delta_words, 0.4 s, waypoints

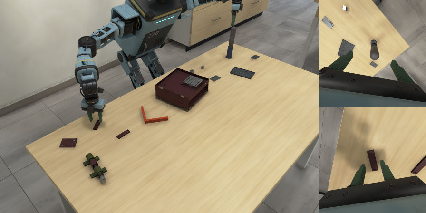R -342 967 1111, 0 100 0, 99 0 -13, 42. L 504 723 1860, 0 100 0, 28 0 96, 110. Base. Camera 1768, 0 62 78, 100 0 0

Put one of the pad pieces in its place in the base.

R right 2 down 18 away 1 tipaway 0 close 9
